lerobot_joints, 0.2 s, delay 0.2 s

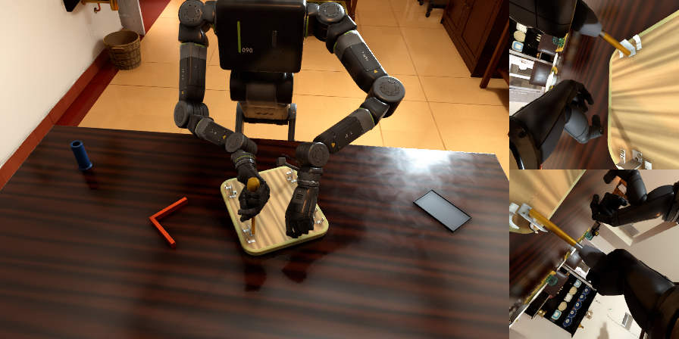R joints 39 2 -45 78 -25 -35 -41, 663 15 180, 94 -34 -9, 33 94 -12, 0, tips 16 54 119, 24 51 124, 5 41 118, -10 37 72, -22 37 70. L joints 68 34 -83 81 38 -52 25, 610 177 65, 17 29 -94, -87 50 0, 13, tips 17 -27 106, 17 -67 108, 6 -43 74, -10 -40 66, -21 -39 60. Torso joints 304. Base. Camera 1301 122 943, -73 -8 -68, -11 99 -1
{"right_j1.pos": 39.3, "right_j2.pos": 1.9, "right_j3.pos": -44.9, "right_j4.pos": 78.0, "right_j5.pos": -25.1, "right_j6.pos": -35.3, "right_j7.pos": -40.6, "right_grip.pos": 0, "right_thumb_x.pos": 16.1, "right_thumb_y.pos": 54.1, "right_thumb_z.pos": 119.0, "right_index_x.pos": 24.0, "right_index_y.pos": 50.9, "right_index_z.pos": 124.5, "right_middle_x.pos": 5.2, "right_middle_y.pos": 40.9, "right_middle_z.pos": 118.3, "right_ring_x.pos": -9.7, "right_ring_y.pos": 37.2, "right_ring_z.pos": 72.4, "right_little_x.pos": -21.8, "right_little_y.pos": 36.5, "right_little_z.pos": 70.4, "left_j1.pos": 68.0, "left_j2.pos": 34.2, "left_j3.pos": -83.2, "left_j4.pos": 81.4, "left_j5.pos": 37.8, "left_j6.pos": -52.3, "left_j7.pos": 25.2, "left_grip.pos": 13, "left_thumb_x.pos": 17.2, "left_thumb_y.pos": -27.5, "left_thumb_z.pos": 106.3, "left_index_x.pos": 17.2, "left_index_y.pos": -66.9, "left_index_z.pos": 107.9, "left_middle_x.pos": 6.4, "left_middle_y.pos": -43.2, "left_middle_z.pos": 74.1, "left_ring_x.pos": -9.8, "left_ring_y.pos": -40.5, "left_ring_z.pos": 66.2, "left_little_x.pos": -21.1, "left_little_y.pos": -39.1, "left_little_z.pos": 59.6, "t1.pos": 303.7, "forward.pos": 0.0, "left.pos": 0.0, "turn_left.pos": 0.0}

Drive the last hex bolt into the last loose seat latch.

{"right_j1.pos": 39.2, "right_j2.pos": 1.8, "right_j3.pos": -45.0, "right_j4.pos": 77.2, "right_j5.pos": -25.3, "right_j6.pos": -34.9, "right_j7.pos": -40.3, "right_grip.pos": 0, "right_thumb_x.pos": 30.2, "right_thumb_y.pos": 80.8, "right_thumb_z.pos": 100.0, "right_index_x.pos": 17.2, "right_index_y.pos": 27.5, "right_index_z.pos": 110.6, "right_middle_x.pos": 4.2, "right_middle_y.pos": 35.3, "right_middle_z.pos": 114.8, "right_ring_x.pos": -9.7, "right_ring_y.pos": 39.4, "right_ring_z.pos": 65.6, "right_little_x.pos": -21.5, "right_little_y.pos": 38.7, "right_little_z.pos": 59.0, "left_j1.pos": 68.0, "left_j2.pos": 34.1, "left_j3.pos": -83.2, "left_j4.pos": 81.3, "left_j5.pos": 37.9, "left_j6.pos": -52.2, "left_j7.pos": 25.1, "left_grip.pos": 13, "left_thumb_x.pos": 17.1, "left_thumb_y.pos": -27.7, "left_thumb_z.pos": 106.7, "left_index_x.pos": 17.1, "left_index_y.pos": -66.8, "left_index_z.pos": 108.0, "left_middle_x.pos": 6.3, "left_middle_y.pos": -43.3, "left_middle_z.pos": 74.3, "left_ring_x.pos": -9.8, "left_ring_y.pos": -40.5, "left_ring_z.pos": 66.3, "left_little_x.pos": -21.3, "left_little_y.pos": -39.5, "left_little_z.pos": 59.0, "t1.pos": 303.5, "forward.pos": 0.0, "left.pos": 0.0, "turn_left.pos": 0.0}
